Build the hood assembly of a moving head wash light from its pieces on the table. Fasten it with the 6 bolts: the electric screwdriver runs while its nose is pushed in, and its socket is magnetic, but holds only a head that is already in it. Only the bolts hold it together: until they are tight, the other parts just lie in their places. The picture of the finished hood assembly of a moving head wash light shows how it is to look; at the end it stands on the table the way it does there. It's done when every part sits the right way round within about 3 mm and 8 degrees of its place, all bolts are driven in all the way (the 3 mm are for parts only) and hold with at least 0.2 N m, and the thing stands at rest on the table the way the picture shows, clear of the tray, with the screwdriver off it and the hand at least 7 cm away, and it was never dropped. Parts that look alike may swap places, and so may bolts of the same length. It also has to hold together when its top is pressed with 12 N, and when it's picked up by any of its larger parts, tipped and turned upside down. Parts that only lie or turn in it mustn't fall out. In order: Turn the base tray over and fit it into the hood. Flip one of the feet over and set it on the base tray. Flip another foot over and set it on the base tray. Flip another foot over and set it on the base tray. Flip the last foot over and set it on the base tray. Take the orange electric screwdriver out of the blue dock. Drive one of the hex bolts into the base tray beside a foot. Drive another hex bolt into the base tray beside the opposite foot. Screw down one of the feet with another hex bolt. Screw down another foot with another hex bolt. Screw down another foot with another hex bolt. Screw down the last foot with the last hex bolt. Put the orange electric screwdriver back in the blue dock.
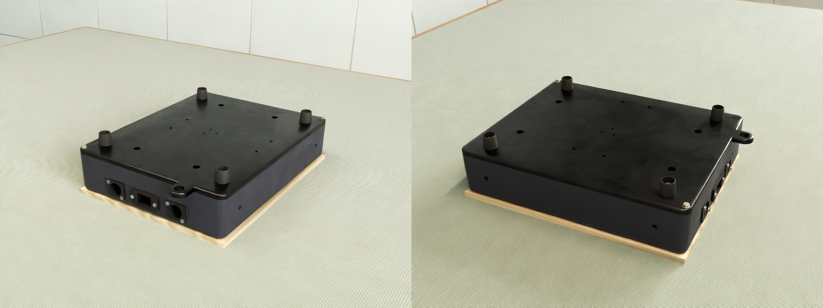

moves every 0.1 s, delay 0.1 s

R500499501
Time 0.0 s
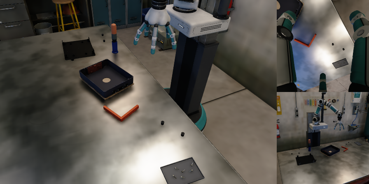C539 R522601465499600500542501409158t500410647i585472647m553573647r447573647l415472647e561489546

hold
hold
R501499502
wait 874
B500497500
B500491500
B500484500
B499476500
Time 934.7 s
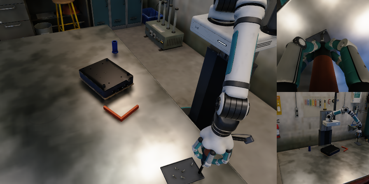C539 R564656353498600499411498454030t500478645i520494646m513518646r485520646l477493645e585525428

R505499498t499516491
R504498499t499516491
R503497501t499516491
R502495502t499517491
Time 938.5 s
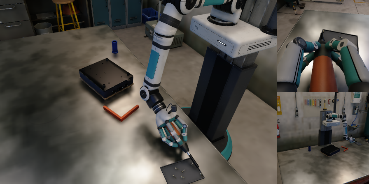C539 R546672382550541423432573495030t500479645i519494646m513519646r485521646l477493645e539549449

Rt499515492
Rt499515492
Rt499515492m484480485r515472480
Rt499515492
Rt499515492
Rt499515492
Rt499515492
Rt499515492i471508480
Rt499515492
Rt499515492
Rt499515492
Rt499515492
Rt499515492
Rt499515492
Rt499515492
Rt499515492
Rt499515492
Rt499515492
Rt499515492
Rt499515492
Rt499515493
Rt499515493m483480485
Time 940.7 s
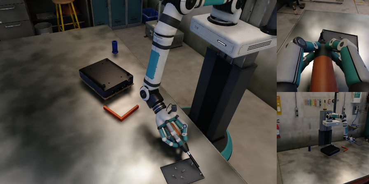C539 R546672382550541423432573495030t500479645i519494646m513519646r485521646l477493645e539549449

Rt499515492
Rt499515492
R500499500t498515492
R499502496t498515492
R499504494t498515492
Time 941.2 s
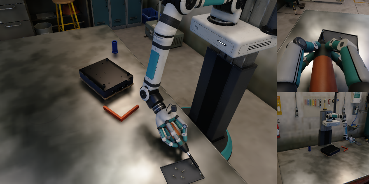C539 R546673381550541423432573495030t500479645i519494646m513519646r485521646l477493645e539550449

R500505495t498515492l533514475
R500503497t498515492
R501502498t498515492
R501501499t498515492
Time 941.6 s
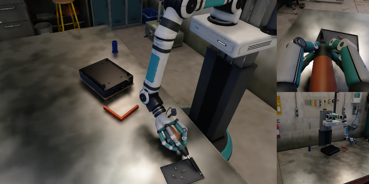C539 R546675379550540423432573495030t500479645i519494646m513519646r485521646l477493646e539552448

Rt498515492
Rt498515492i471508481r516471479
Rt498515492
Rt498515492
Rt498515492
Rt498515492
Rt498515492
Rt498515492
Rt498515492
Rt498515492
Rt498515492
Rt498515492i472508481
Rt498515492
Rt498515492
R503498500t498515492
R505498499t498515492
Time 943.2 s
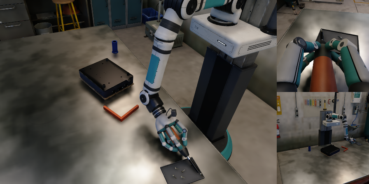C539 R546675378550540423432573495030t500479645i520494646m513519646r485521646l477493646e539553448

R505498498t498515492i472507481
R504498498t498515492
R503498499501501499500t498515492
R501498499504503495500t498515492
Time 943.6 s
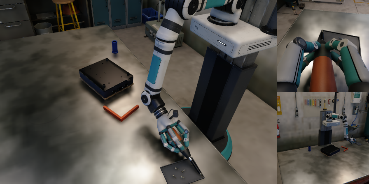C539 R548675377550540423432574495030t500479645i519494646m513519646r485521646l477493646e541553446

R500498499509506487500t498515492
R500498499514509479500t498515492
R500499500517512475500t498515492
R500499501516511477500t498515492i472507482m483480484
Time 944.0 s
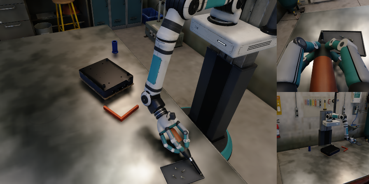C539 R548675376550541424447584510030t500479645i519494646m513519646r485521646l477493646e541553446

R500499501510507486500t498515492
R500499501502502497500t498515492
R501498501493495510500t498515492
R501498501486490520500t498515492
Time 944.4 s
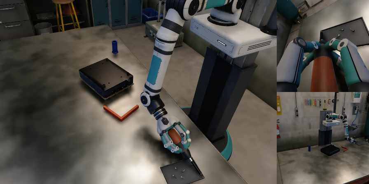C539 R548675376551541424467591527030t500479645i520494646m513519646r485521646l477493645e541553446

R501498501483488525500t498515492
R502499501483487526500t498515492
R502499501483487526500t498515492
R502498501483488526500t498515492
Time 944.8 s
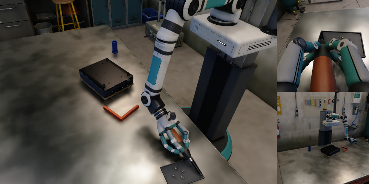C539 R548675376550540423437578499030t500479645i519494646m513519646r485521646l477493646e541553446

R502498501483488526500t498515492
R502498501484488525500t498515492i473508482
R502499501487490522500t498515492
R502499501490493516500t498515492
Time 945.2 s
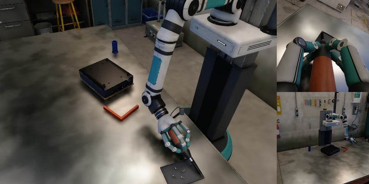C539 R549675376549539422417546470030t500479645i519494646m513519646r485521646l476493646e541553446

R501497502494496509500t498515493
R500496502499499502500t498515493m484480485
R498494503502501497500t498515492
R496494505505503493500t498515492
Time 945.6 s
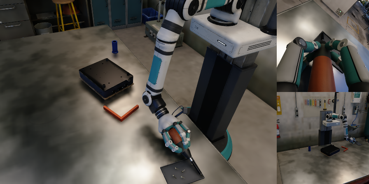C539 R549675377549538422413530461030t500478646i519494646m513519646r485520646l476493646e541553446

R494493507509506487500t498515492r517472479
R493493507512509482500t498515492
R493493508514510480500t498515492i473507483
R493494508514509480500t498515492
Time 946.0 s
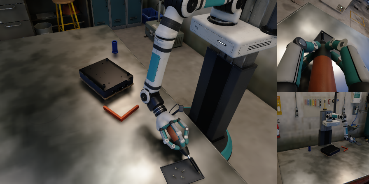C539 R546673379549539422419553476030t500478646i519494646m513519646r485521646l476493646e539550449

R494495507512508483500t498515492r517471478
R496496506509507487500t498515492
R498497504504504493500t498515492
R499498502501501498500t498515492i473508483
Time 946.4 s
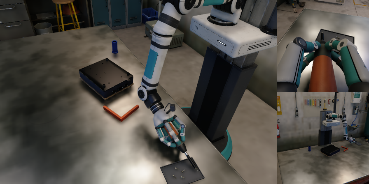C539 R544671381550541423431572493030t500478646i520494646m513519646r485521646l477493646e538549450

R500498501t498515492
Rt498515492
Rt498515492
Rt498515492
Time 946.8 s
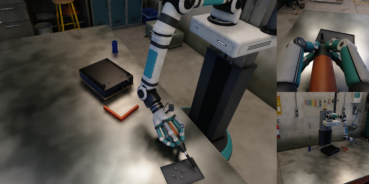C539 R544671381550541423432573495030t500478646i520494646m513519646r486521646l477493646e538549450

Rt498515492
Rt498515491i473509482r516471478
Rt498515491
Rt498515492
Rt498515492
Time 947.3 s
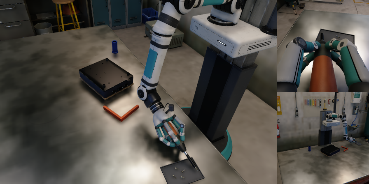C539 R544671381550541423432573495030t500478645i520494646m513519646r485521646l477493646e538549450

Rt498515492
Rt498515492l533513475
Rt498515492m483481485
Rt498515492
Rt498515492
Rt498515492
Rt498515492
Rt498515492
Rt498515492
Rt498515492
Rt498515492
Rt498515492
Rt498515492i474509483
Rt498515492
Rt498515492
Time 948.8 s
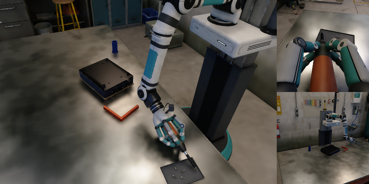C539 R544671381550541423432573495030t500478645i520494646m513519646r485521646l477493646e538549450

Rt498515492
Rt498515492
Rt498515492
Rt498515492
Rt498515492
Rt498515492
Rt498515492
Rt498515492
Rt498515492
Rt498515492
Rt498515492
Rt498515492r515471478
Rt498515492
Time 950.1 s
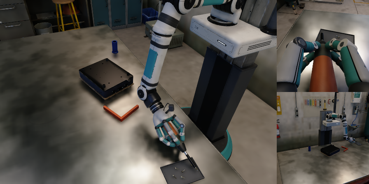C539 R544671381550541423432573495030t500478645i520494646m513519646r485521646l477493646e538549450

Rt498515492
Rt498515492
Rt498515492
Rt498515492
Rt498515492
Rt498515492
Rt498515492
Rt498515492i473508483
Rt498515492r516471478
Rt498515492
Rt498515492
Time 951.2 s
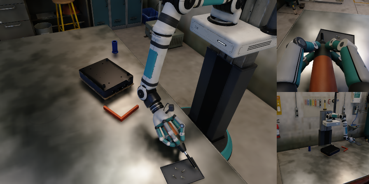C539 R544671381550541423432573495030t500478645i520494646m513519646r485520646l477493645e538549450

Rt498515492
Rt498515492l532514475
Rt498515492
Rt498515492
Rt498515492
Rt498515492
Rt498515492
Rt498515492
Rt498515492
Rt498515492
Rt498515492
Rt498515492
Rt498515492
Rt498515492
Rt498515492
Rt498515492
Rt498515492
Rt498515492
Rt498515492
Rt498515492
Rt498515492
Rt498515492m484480485
Rt498515492
Rt498515492
Rt498515492
Rt498515492
Rt498515492
Rt498515492
Rt498515492
Rt498515492
Rt498515492
Rt498515492
Rt498515492i473508483
Rt498515492
Rt498515492
Rt498515492
Rt498515492l532514476
Rt498515492m483480485
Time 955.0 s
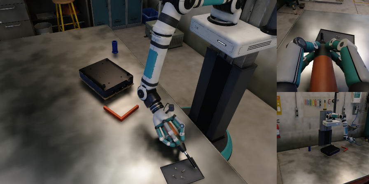C539 R544671381550541423432573495030t500478645i520494646m513519646r485520646l477493645e538549450

R500495501t498516492
R500490502501500500500t498516492
R499479504502500501500t498516492
R498466506503500503500t498516492
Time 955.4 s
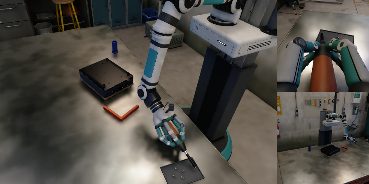C539 R543669382550541424432573495030t500478646i520494646m513519646r485520646l477493645e539545451

R497455509504500504500t498516491
R495449513505499504500t498516491
R492451519506499505500t498516491
R488457527506499506500t498516491
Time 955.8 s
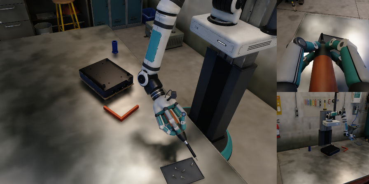C539 R542653385547548426428570499030t500478646i520494646m513519646r485520646l477493645e542529455

R484467535506499506500t498516491
R479478541507499505500t498516491
R476487545507499505500t498516491
R474490547506499505500t498516491r517472479
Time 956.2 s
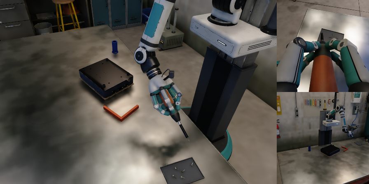C539 R535640399543558431422563505030t500478646i520494646m513519646r485520646l477493645e546512466

R475491548506499505500t498516491
R475491548507499505500t498516491
R476491548507499505500t498516491
R476492548507499506500t498516491r516471479
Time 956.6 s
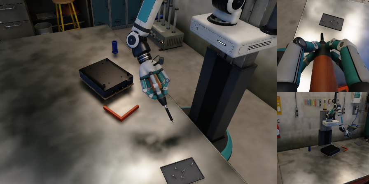C539 R524636418539567437418556509030t500479646i520494646m513519646r486521646l477493645e546505478

R476493547507499506500t498516491
R476492546507499505500t498516491
R475492546507499505500t498516491i474508483
R474492547507499505500t498516491
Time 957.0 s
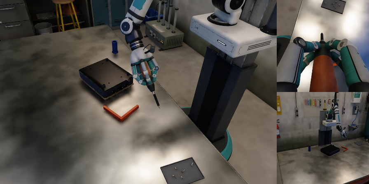C539 R513634438534576445414548513030t500479646i520494646m513519646r486521646l477493645e546501488

R474492548507499506500t498516491
R474493548508498506500t498516491
R475493547508498505500t498516491
R475493546507499505500t498516491
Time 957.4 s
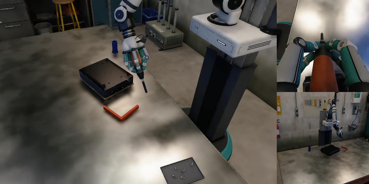C539 R502631458529584453410540516030t500478646i520494646m513519646r486521646l477493645e547499496

R476493547507499506500t498516491
R476493548508499506500t498516491
R475494547508499506500t498516491m482480484
R475494546507499505500t498516491
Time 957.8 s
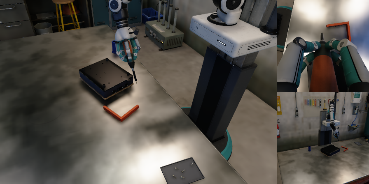C539 R490628480521591464406530519030t500478646i520494646m513519646r486521646l477493645e547498504

R476495546507499505500t498516491i474509483r515471479
R477496547508499506500t498516491
R477496547508498506500t498516491
R477496547508498505500t498516491
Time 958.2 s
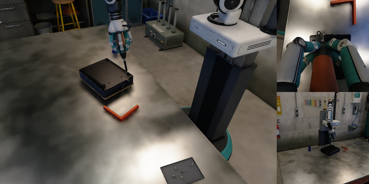C539 R480627500515595473404520520030t500478646i520494646m513519646r485521646l477493645e546500510

R477497547508499505500t498516491
R477496548508499506500t498516491l532513477
R476496548508499506500t498516491
R475496547508499505500t498516491
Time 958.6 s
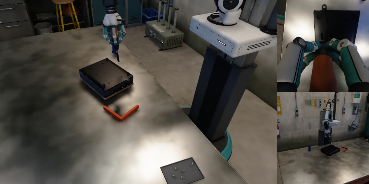C539 R469626520508598484403511520030t500478646i520494646m513519646r485521646l477493645e544503516

R476498545508499505500t498516491
R477501545508498506500t498516491
R480508541508498506500t498516491
R484518532507499505500t498516491
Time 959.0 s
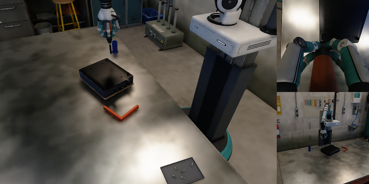C539 R460626537502600493402503518030t500478646i520494646m513519646r485520646l477493645e541507521

R490523521505500503500t498516491
R495519509t498516491
R499511502t498516491r516471478
R501504499t498516491
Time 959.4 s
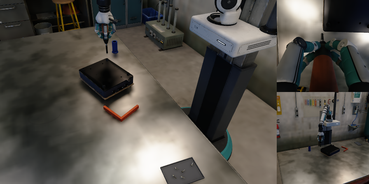C539 R454635547498600500402498518030t500478646i520494646m513519646r485520646l477493645e536514524

Rt498516491
Rt498516491r516471479
Rt498516491
Rt498516491
Rt498516491
Rt498516491
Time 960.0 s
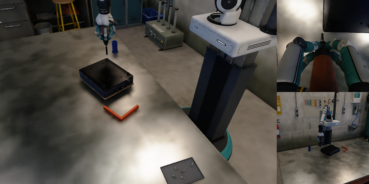C539 R454636547497600500402497518030t500478646i520494646m513519646r485520646l477493645e536514524

Rt498516491
Rt498516491
Rt498516491
Rt498516491
Rt498516491l531514477
Rt498516491
Rt498516491
Rt498516491
Rt498516491
Rt498516491
Rt498516491
Rt498516491
Rt498516491
Rt498516491
Rt498516491
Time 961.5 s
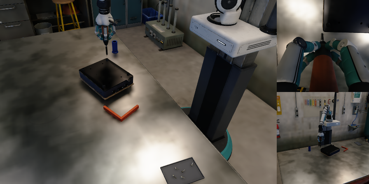C539 R454636547497600500402497518030t500478646i520494646m513519646r485520646l477493645e536514524

Rt498516491
Rt498516491
Rt498516491
Rt498516491
Rt498516491
Rt498516491
Rt498516491
Rt498516491
Rt498516491
Rt498516491
Rt498516491
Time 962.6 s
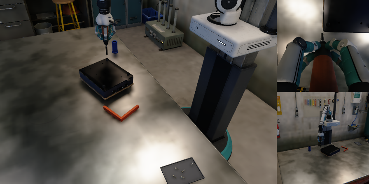C539 R454636547497600500402497518030t500478646i520494646m513519646r485520646l477493645e536514524

Rt498516491
Rt498516491
Rt498516491
Rt498516491
Rt498516491
Rt498516491
Rt498516491r516472480
Rt498516491
Rt498516491
Rt498516491r516471479
Rt498516490i473508482
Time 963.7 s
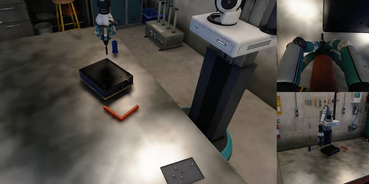C539 R454636547497600500402497518030t500478646i520494646m513519646r485520646l477493645e536514524

Rt498516491l531514478
Rt498516491
Rt498516491
Rt498516491
Rt498516491
Rt498516491
Rt498516491
Rt498516491
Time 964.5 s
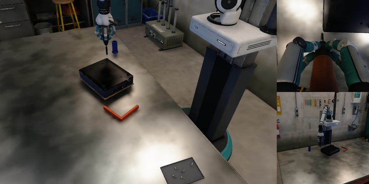C539 R454636547497600500402497518030t500478645i520494646m513519646r485520646l477493645e536514524

Rt498516491
Rt498516491
Rt498516491
Rt498516491
Rt498516491
Rt498516491
Rt498516491
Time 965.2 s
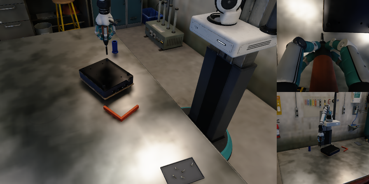C539 R454636547497600500402497518030t500478645i520494646m513519646r485520646l477493645e536514524

Rt498516491
Rt498516491
Rt498516491
Rt498516491
Rt498516491
Rt498516491
Rt498516491
Rt498516491
Rt498516491i473509482
Rt498516491m482480483
Rt498516491
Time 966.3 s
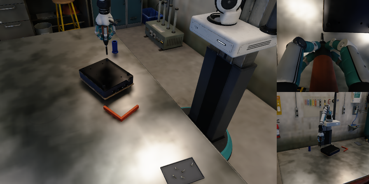C539 R454636547497600500402497518030t500478645i520494646m513519646r485520646l477493645e536514524

Rt498516491
Rt498516491
Rt498516491
Rt498516491
Rt498516491
Rt498516491
Rt498516491
Rt498516491
Rt498516491
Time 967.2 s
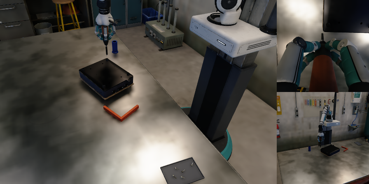C539 R454636547497600500402497518030t500478646i520494646m513519646r485520646l477493646e536514524

Rt498516491
Rt498517491
Rt498517491r516472480
Rt498516491
Rt498517491r516472479
Rt498517491r516471479
Rt498517491
Rt498517490
Rt498517491r516472480
Rt498517491
Rt498517490r516472479
Rt498517491
Rt498517490
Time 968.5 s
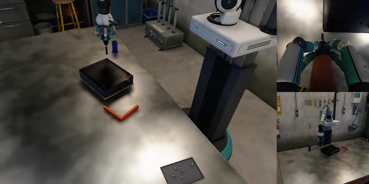C539 R454636547497600500402497518030t500478646i520494646m513519646r485520646l477493646e536514524

Rt498517490
Rt498517490
Rt498517491
Rt498517491
Rt498517491r516472480
Rt498517491m483480484
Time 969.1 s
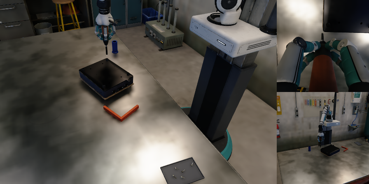C539 R454636547497600500402497518030t500478646i520494646m513519646r485520646l477493646e536514524

Rt498517490
Rt498517490r516471479
Rt498517490
Rt498517491r516472480
Rt498517491
